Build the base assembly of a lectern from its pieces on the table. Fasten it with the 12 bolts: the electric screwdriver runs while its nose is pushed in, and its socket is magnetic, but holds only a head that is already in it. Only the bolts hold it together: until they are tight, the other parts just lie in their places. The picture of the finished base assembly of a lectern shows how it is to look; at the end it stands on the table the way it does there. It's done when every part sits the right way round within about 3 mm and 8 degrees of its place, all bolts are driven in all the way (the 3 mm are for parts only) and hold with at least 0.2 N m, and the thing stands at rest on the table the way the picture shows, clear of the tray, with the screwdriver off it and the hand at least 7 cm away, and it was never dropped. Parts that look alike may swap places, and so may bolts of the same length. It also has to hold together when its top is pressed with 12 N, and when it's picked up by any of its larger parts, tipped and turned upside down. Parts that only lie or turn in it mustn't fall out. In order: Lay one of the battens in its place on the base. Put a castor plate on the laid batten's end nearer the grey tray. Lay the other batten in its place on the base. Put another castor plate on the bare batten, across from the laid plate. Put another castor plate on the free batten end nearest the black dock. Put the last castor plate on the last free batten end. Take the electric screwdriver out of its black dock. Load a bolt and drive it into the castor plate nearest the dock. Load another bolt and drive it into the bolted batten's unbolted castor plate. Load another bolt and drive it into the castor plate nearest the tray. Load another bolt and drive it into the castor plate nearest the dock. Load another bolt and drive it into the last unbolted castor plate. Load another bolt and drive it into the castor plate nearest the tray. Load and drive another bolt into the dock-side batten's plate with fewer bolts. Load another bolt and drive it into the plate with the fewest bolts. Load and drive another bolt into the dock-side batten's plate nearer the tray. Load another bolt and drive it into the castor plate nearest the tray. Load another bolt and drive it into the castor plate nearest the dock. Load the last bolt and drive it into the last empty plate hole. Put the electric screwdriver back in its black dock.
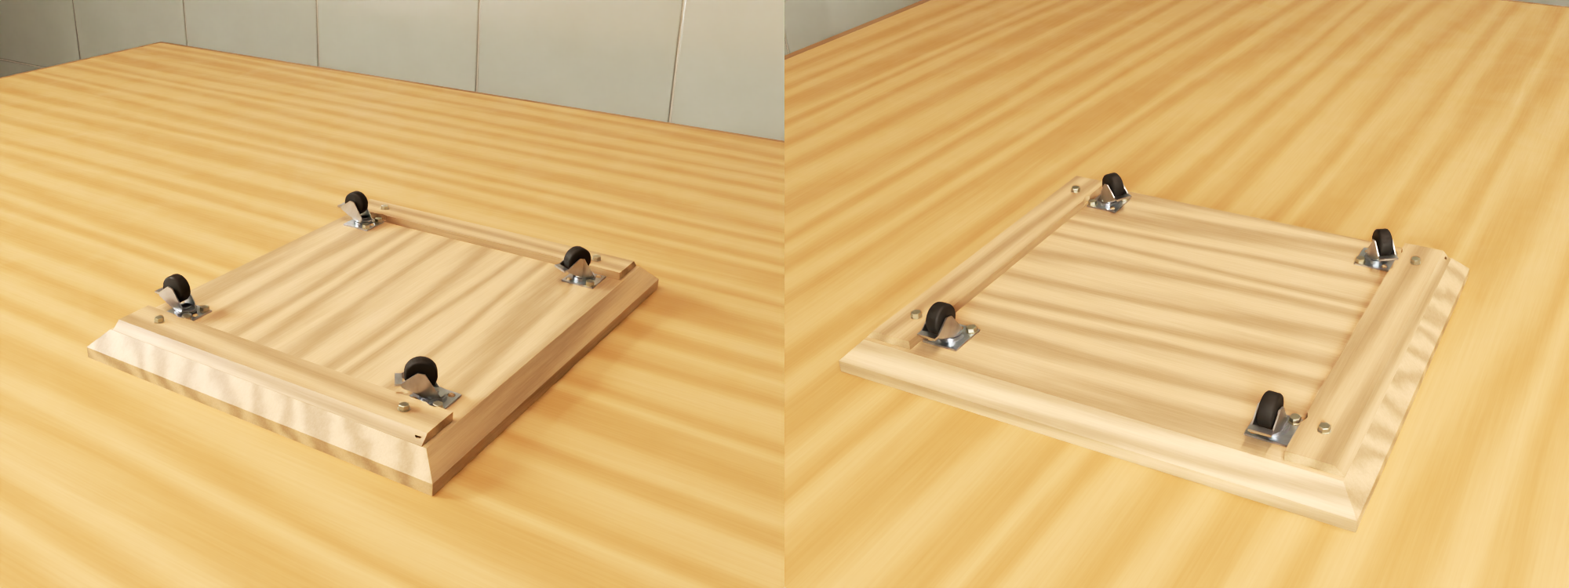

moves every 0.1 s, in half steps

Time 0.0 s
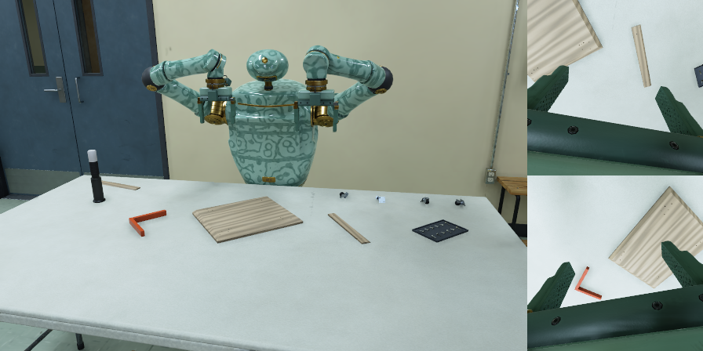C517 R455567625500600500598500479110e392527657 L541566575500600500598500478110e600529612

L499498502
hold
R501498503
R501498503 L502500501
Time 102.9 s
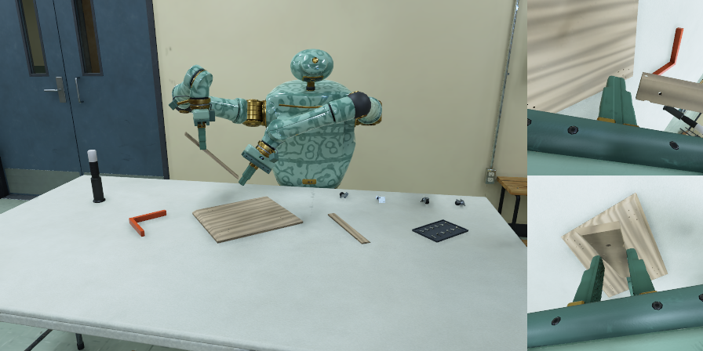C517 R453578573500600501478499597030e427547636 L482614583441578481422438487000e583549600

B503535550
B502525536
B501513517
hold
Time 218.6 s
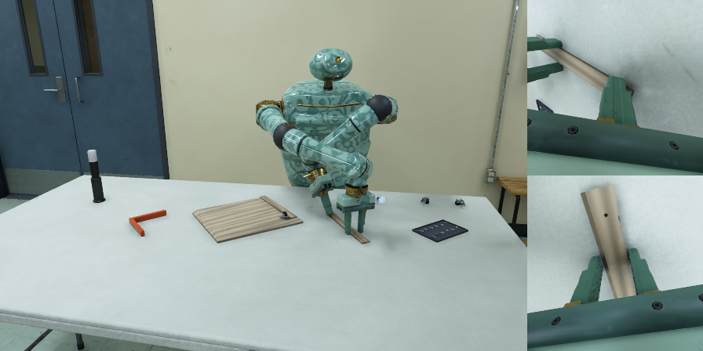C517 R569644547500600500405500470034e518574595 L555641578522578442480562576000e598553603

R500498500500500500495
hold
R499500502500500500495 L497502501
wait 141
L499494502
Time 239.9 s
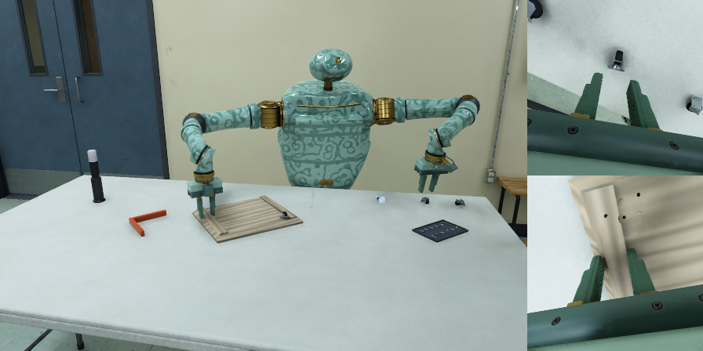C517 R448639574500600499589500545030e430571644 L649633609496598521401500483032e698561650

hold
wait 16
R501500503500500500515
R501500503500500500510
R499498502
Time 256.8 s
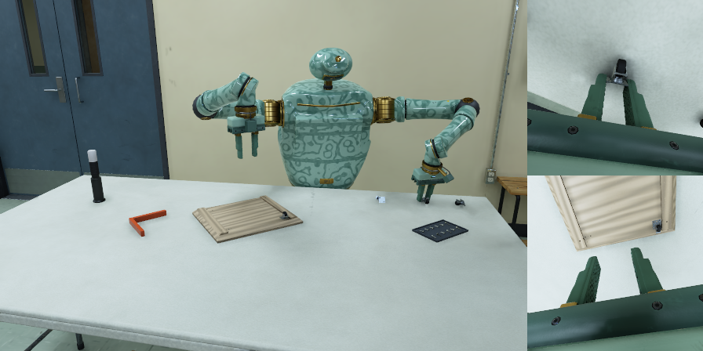C517 R485584565501600500589499546040e445551622 L649643612496598521401500483022e698563649

R527506502507488494500 L496482500499502502500
R544512503513478488500 L486472497497504508500
R559516503517470483484 L473460492497508514500
R574520502522462476500 L459446489495514519500
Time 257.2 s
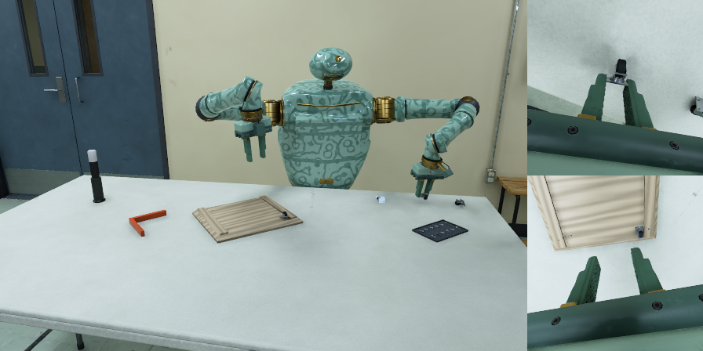C517 R494587565508599510580488558028e449552617 L646637611492598520401495486022e698562650

R586522504524456470500 L444440484492518527500
R595524508523454466500 L424444474489522536500
R600524507521454461500 L407452468487526542500
R600524505520454456500 L395464467484526543500
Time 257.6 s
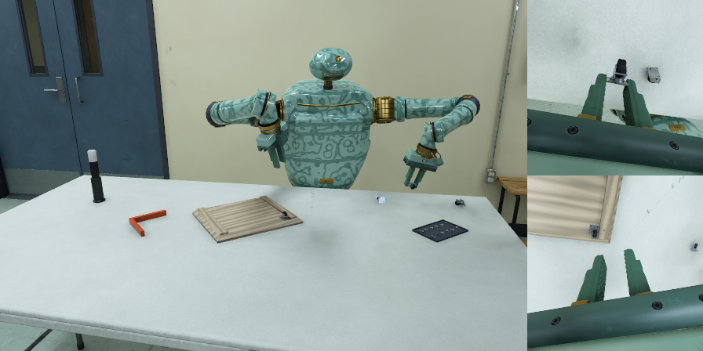C517 R511591566522593529555463575024e460556607 L633626607475596515403475501022e697560647

R599522503518456451500 L388474467481526544500e481500459
R600520505517460449500 L385482466477526545500
R600520507513464447500 L383484465473524543500
R598520506512466445500 L384486468473522543500
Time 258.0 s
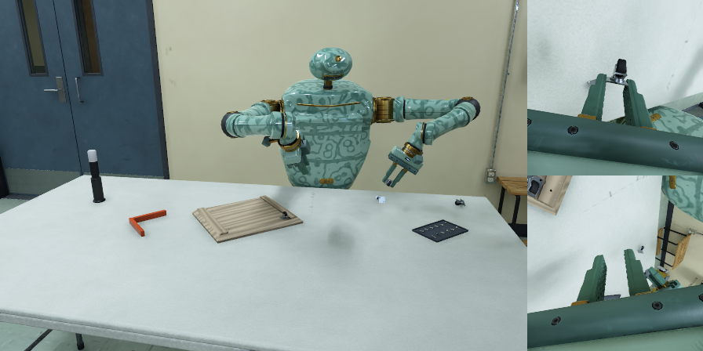C517 R536596568541574554507439579024e474565599 L606621598447584508420447528022e692561637

R592520506510470444500 L386484468471522543500
R583518512508478450500 L387482467468520541500
R571518516506484460500 L390480463466516539500e462532452
R558518517504488472500 L395478466467514537500
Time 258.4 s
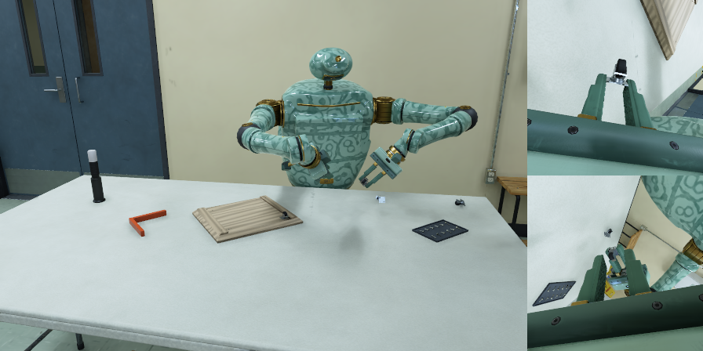C517 R554600570553552567470437572024e487575596 L582617590426567501443436552022e684568626

R545516517502494482500 L409476470470512534500
R531512520502498490500 L429478478475510527500
R518508520 L450484486482506519500
R508504512 L467492492489502513500
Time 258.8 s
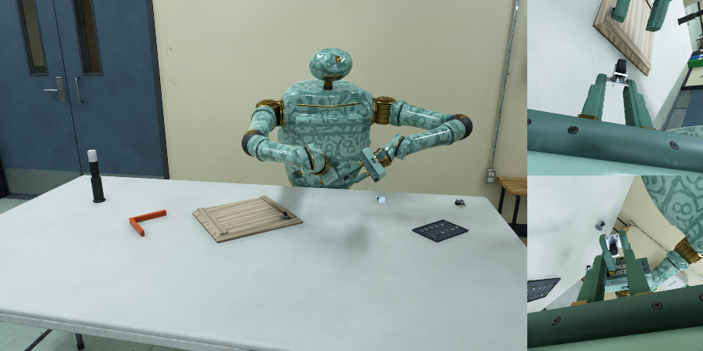C517 R561603574555546570462439570024e490580596 L567613585415552497460438567022e678575619

R504502506 L482496498493502508500
L494498500
R499498502
hold
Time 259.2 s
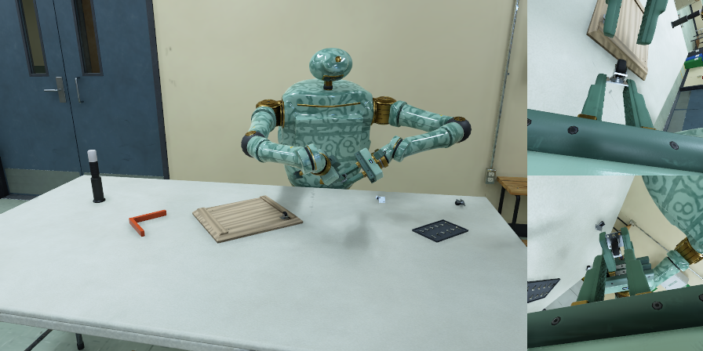C517 R561604575555546570462439570024e490581596 L565612584413549496463439570022e677576619

hold
hold
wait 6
R505502508
R513508518500498500500
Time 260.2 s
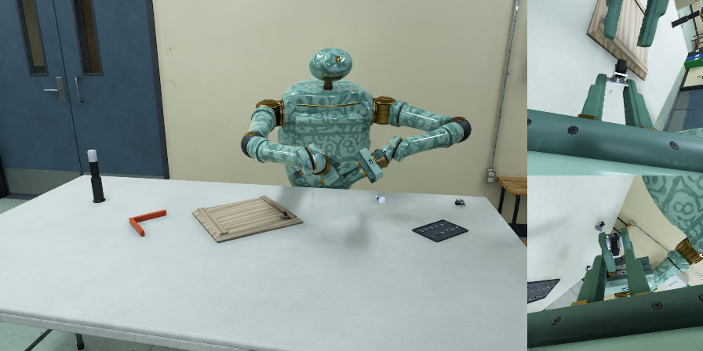C517 R562604576555546570462439570024e489581596 L565612584413549496462439570022e676576619

R521512525
R524514526
R520512522499500502500
R511508517
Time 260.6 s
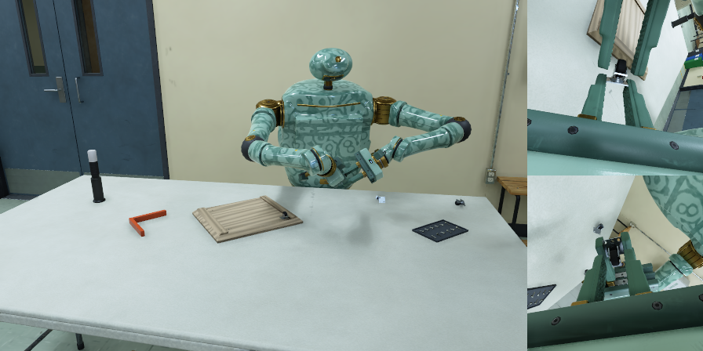C517 R566607581554547570462439570024e489585597 L565612584413549496462439570022e677576619

R505504510
hold
hold
R500498500500500500476
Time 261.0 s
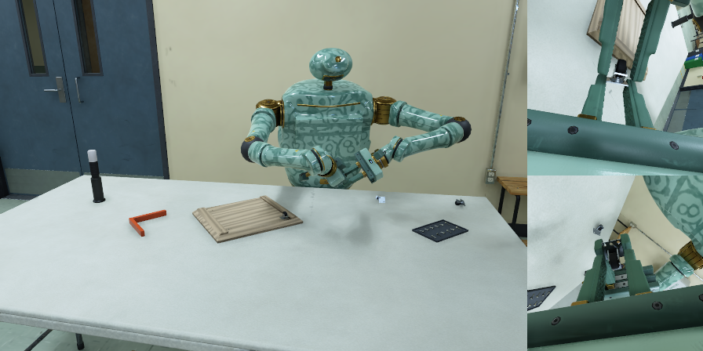C517 R567607581554547570462439570024e489586597 L565612584413549496462439570022e676576619

hold
hold
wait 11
L499500502500500500514
L499500502500500500513
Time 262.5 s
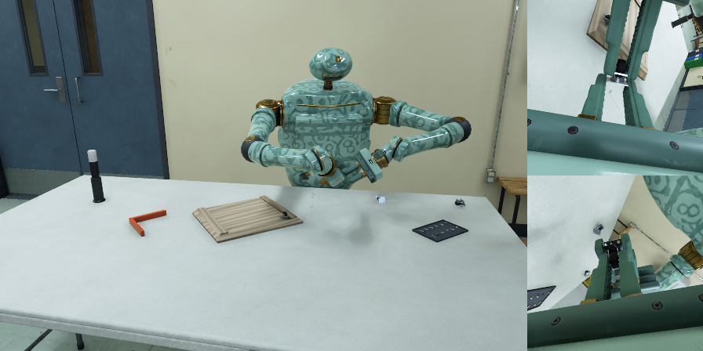C517 R567607581554547570462439570011e489585597 L565612584413549496462439570031e677576619

hold
hold
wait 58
L504496501
L510492502
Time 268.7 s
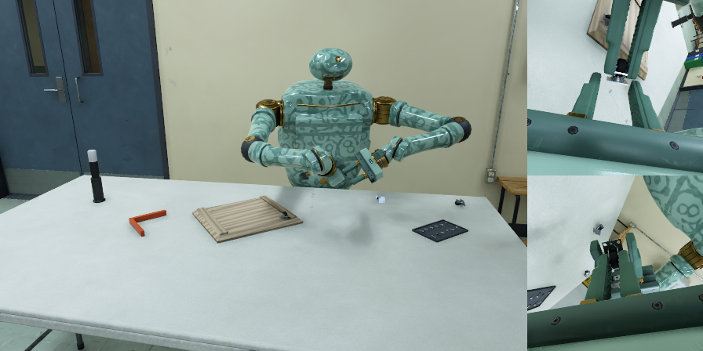C517 R567607581554547570462439570011e489585597 L565612585413549496463439570035e677576619

R497498501 L522488504501498498500
R496498499 L535486504503496497500
R486498493500502504500 L551488506512492492500
R471500485498504510500 L567492508522486487500
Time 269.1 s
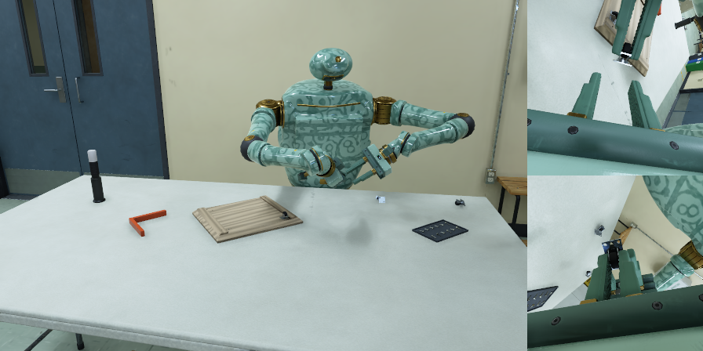C517 R565607580554547570463438570011e489585597 L572610585415552495458437566035e682574623

R453504478498508518500 L580498508532478478500
R435508474497514526500 L586506509541470470496e533450538
R419514470494518534500 L592514511547460466500
R406520467493522542500 L598518513551452461500
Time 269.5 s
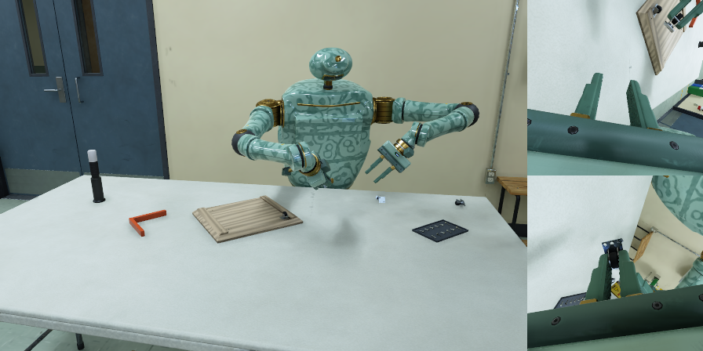C517 R550610573550561562486436575011e481579598 L593612588429570495431433529031e689565632

R398522464492526546500 L603524515549446459500
R391524462489528547500 L605524515548444458500
R388524463490530545500 L605524515544440457500
R390522463488532545500 L605524515538436454500
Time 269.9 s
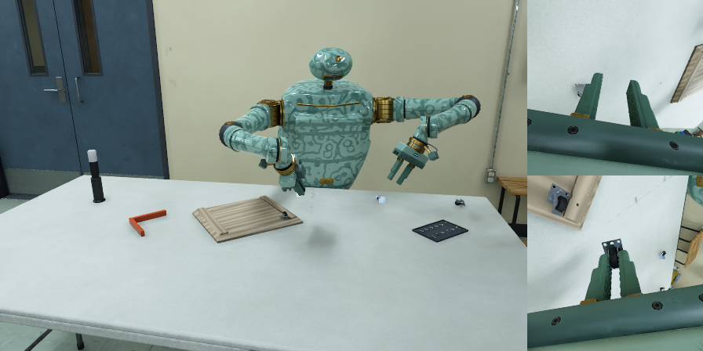C517 R527615565538580547524443578011e470573601 L615617591455589497414455475031e693559640

R388520463485534541500 L608522514532434454500e510478525
R388518463484536539500e457486525 L608520512525432456500
R388516463482538538500 L607518512520430456500
R389520461482538538500 L607518512517428455500e506490517
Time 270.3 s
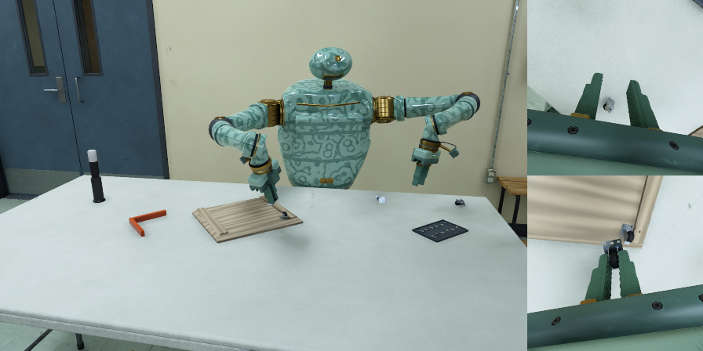C517 R503620556523593527559464573011e461569607 L638621594485599499431489429031e696557646

R389518461481540534500e463494525 L608512512508428454500
R392518462478540530500 L609512517502428454500e508494520
R402524464479536528500 L607516516500428455500
R416522469479532522500 L604516513493432455500
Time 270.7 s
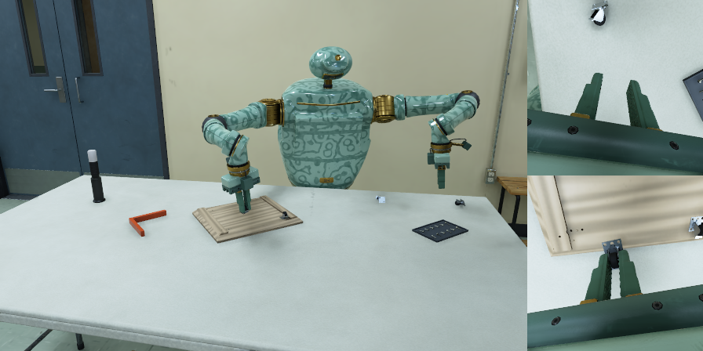C517 R481624547508599508582489556011e454568612 L660624598516599501476505403031e698556651

R431532479483526517500 L597524515492440459500
R449532483487518512500 L583524512490450464500
R470530489493512508500 L565524509491462473500
R488528498496506505500 L546524508494474483500
